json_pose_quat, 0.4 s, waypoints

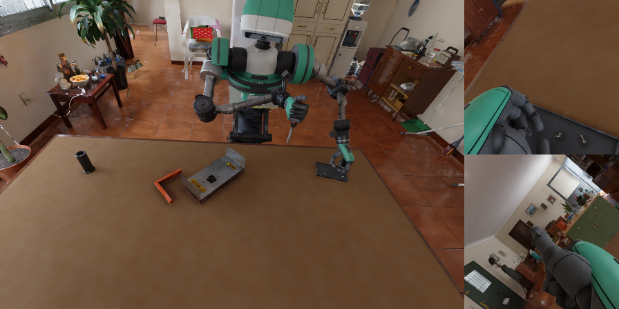R 479 164 1130, 56 83 9, 82 -56 12, 0, tips 65 95 80, 21 36 68, 5 32 57, -12 29 53, -27 35 66. L 439 395 787, 11 -24 -97, -80 -59 5, 2, tips 17 -34 106, 18 -59 107, 6 -43 74, -10 -40 66, -21 -39 60. Base. Camera 1157 -175 1515, -74 5 -68, 1 100 7
{"right": {"position": [0.479, 0.164, 1.130], "rotation": [0.305, -0.575, -0.355, -0.671], "gripper": 0.000, "thumb": [0.065, 0.095, 0.080], "index": [0.021, 0.036, 0.068], "middle": [0.005, 0.032, 0.057], "ring": [-0.012, 0.029, 0.053], "little": [-0.027, 0.035, 0.066]}, "left": {"position": [0.439, 0.395, 0.787], "rotation": [0.082, 0.887, -0.444, 0.102], "gripper": 0.002, "thumb": [0.017, -0.034, 0.106], "index": [0.018, -0.059, 0.107], "middle": [0.006, -0.043, 0.074], "ring": [-0.010, -0.040, 0.066], "little": [-0.021, -0.039, 0.060]}, "base": [0.000, 0.000, 0.000]}

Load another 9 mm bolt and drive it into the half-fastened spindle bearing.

{"right": {"position": [0.479, 0.165, 1.130], "rotation": [0.305, -0.576, -0.356, -0.669], "thumb": [0.064, 0.095, 0.080], "index": [0.022, 0.037, 0.064], "middle": [0.005, 0.035, 0.057], "ring": [-0.012, 0.031, 0.050], "little": [-0.027, 0.036, 0.063]}, "left": {"position": [0.441, 0.393, 0.782], "rotation": [0.082, 0.887, -0.443, 0.103]}}
